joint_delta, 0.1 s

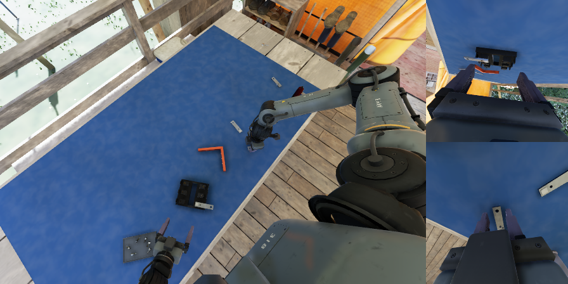R joints 36 72 -83 107 -49 -27 58, 281 -389 38, 0 0 -100, 83 -56 0, 38. L joints 44 61 -123 125 22 -21 35, 244 108 107, 38 -64 -67, 87 50 1, 94. Torso joints 521. Base. Head -43 69. Camera 201 -38 868, 26 -25 -93, -69 -73 0

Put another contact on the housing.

R491474497473513494492500 L500499500500500499500500 B500500500
